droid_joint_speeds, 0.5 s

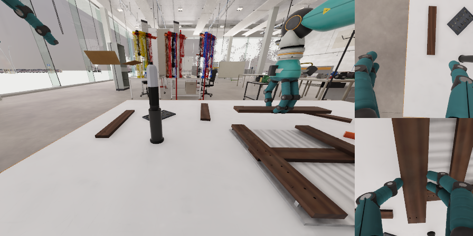R joints 99 69 -78 74 -83 83 32, 591 -337 105, -2 0 -100, -100 8 2, 40, tips 0 -28 144, 12 30 146, -12 30 146. L joints 113 102 -73 111 -85 78 -52, 520 374 294, 42 0 -91, 0 -100 0, 126, tips 0 75 145, 12 -74 147, -12 -74 147. Torso joints 415. Base. Head 0 22. Camera 193 0 223, 93 0 -37, 0 -100 0

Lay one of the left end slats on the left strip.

[-0.04, -0.02, -0.01, -0.02, -0.02, -0.04, -0.01, 0.80, 0.000, 0.000, 0.000, 0.000, 0.000, 0.000, 0.000, 0.000, 0.000, 0.00, 0.00, 0.00, 0.00, 0.00, 0.00, 0.00, 0.00, 0.000, 0.000, 0.000, 0.000, 0.000, 0.000, 0.000, 0.000, 0.000, 0.000, 0.000, 0.000, 0.000, 0.00, 0.00]
